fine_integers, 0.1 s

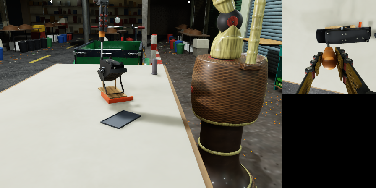R 711 -13 343, 3 8 -100, -41 91 6, 36. Base. Camera 455 1289 400, 3 -95 -31, -100 -3 1
71077,-1342,34340,-6521,30210,1083,3586,0,0,0

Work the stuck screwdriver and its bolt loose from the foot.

70829,-1310,33339,-6572,30509,1456,2045,-7,-1,0
